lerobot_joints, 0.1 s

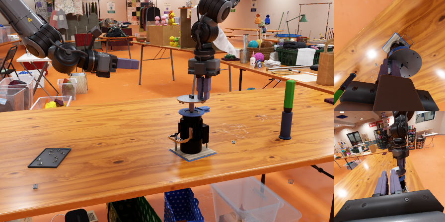R joints 33 61 -104 101 13 39 -149, 259 -120 1086, 12 98 -15, 99 -13 0, 12. L joints 65 19 -115 90 -57 -23 98, 358 85 974, 0 0 -100, -87 -49 0, 11. Torso joints 719. Base. Camera 1160 -602 1236, -79 53 -29, 56 83 -1
{"right_j1.pos": 32.8, "right_j2.pos": 61.3, "right_j3.pos": -104.3, "right_j4.pos": 101.5, "right_j5.pos": 13.4, "right_j6.pos": 39.1, "right_j7.pos": -149.0, "right_grip.pos": 12, "left_j1.pos": 65.0, "left_j2.pos": 18.6, "left_j3.pos": -115.0, "left_j4.pos": 89.6, "left_j5.pos": -56.6, "left_j6.pos": -23.4, "left_j7.pos": 98.3, "left_grip.pos": 12, "t1.pos": 719.1, "forward.pos": 0.0, "left.pos": 0.0, "turn_left.pos": 0.0}

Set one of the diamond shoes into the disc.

{"right_j1.pos": 32.8, "right_j2.pos": 61.3, "right_j3.pos": -104.3, "right_j4.pos": 101.5, "right_j5.pos": 13.4, "right_j6.pos": 39.1, "right_j7.pos": -149.0, "right_grip.pos": 12, "left_j1.pos": 65.0, "left_j2.pos": 18.7, "left_j3.pos": -115.0, "left_j4.pos": 89.6, "left_j5.pos": -56.6, "left_j6.pos": -23.4, "left_j7.pos": 98.3, "left_grip.pos": 28, "t1.pos": 719.1, "forward.pos": 0.1, "left.pos": -0.2, "turn_left.pos": 0.0}
